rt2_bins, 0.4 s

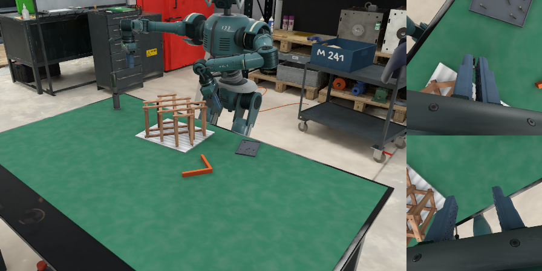R 441 -340 301, 1 0 -100, -35 -94 0, 46. L 388 230 194, -28 29 -91, 88 45 -13, 6. Base. Camera 1646 1192 821, -69 -58 -44, -64 76 1

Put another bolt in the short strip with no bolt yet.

0 128 128 128 128 128 128 149 137 78 154 92 105 91 255 128 128 128
